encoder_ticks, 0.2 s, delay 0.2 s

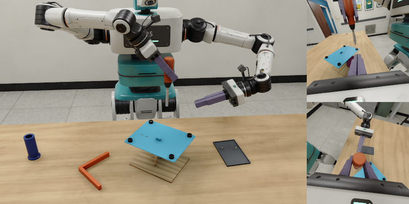R joints 118 26 -100 96 -43 57 144, 417 72 1078, -8 63 -77, 99 12 0, 37. L joints 57 74 -71 100 -25 63 -93, 412 181 946, 0 -95 -31, -100 0 0, 2. Torso joints 312. Base. Camera 1355 -82 1503, -86 8 -50, 9 100 0
3388,2348,910,3137,1559,2698,3685,37,2699,2895,1240,3190,1758,2762,986,2,312,0,0,2048

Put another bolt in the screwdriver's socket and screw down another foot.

3378,2167,966,2947,1602,2767,3632,28,2699,2895,1240,3190,1758,2761,986,0,312,0,0,2048
